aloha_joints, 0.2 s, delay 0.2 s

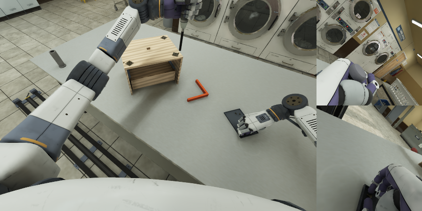R joints 17 58 -21 83 106 -97 -102, 405 -375 1, -5 17 -98, -30 94 17, 2, tips 18 34 107, 18 60 108, 6 43 74, -10 40 66, -21 39 60. L joints 74 6 -40 52 125 -63 21, 637 -99 433, -60 -80 1, -80 60 -7, 0, tips 34 -65 102, 20 -39 67, 6 -38 67, -9 -33 63, -22 -31 60. Torso joints 640. Base. Camera 123 6 582, 58 5 -81, 9 -100 0
[1.285, 0.108, -0.703, 0.902, 2.190, -1.099, 0.375, 0.00, 0.034, -0.065, 0.102, 0.020, -0.039, 0.067, 0.006, -0.038, 0.067, -0.009, -0.033, 0.063, -0.022, -0.031, 0.060, 0.297, 1.015, -0.359, 1.450, 1.849, -1.688, -1.781, 0.03, 0.018, 0.034, 0.107, 0.018, 0.060, 0.108, 0.006, 0.043, 0.074, -0.010, 0.040, 0.066, -0.021, 0.039, 0.060, 0.640, 0.000, 0.000, 0.000]

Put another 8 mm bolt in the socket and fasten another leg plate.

[1.288, 0.109, -0.705, 0.901, 2.188, -1.100, 0.374, 0.00, 0.034, -0.068, 0.101, 0.020, -0.046, 0.057, 0.005, -0.046, 0.056, -0.010, -0.044, 0.054, -0.022, -0.040, 0.047, 0.292, 1.012, -0.361, 1.448, 1.845, -1.683, -1.786, 0.00, 0.017, 0.037, 0.105, 0.018, 0.058, 0.107, 0.006, 0.043, 0.074, -0.010, 0.040, 0.065, -0.021, 0.039, 0.059, 0.640, 0.000, 0.000, 0.000]
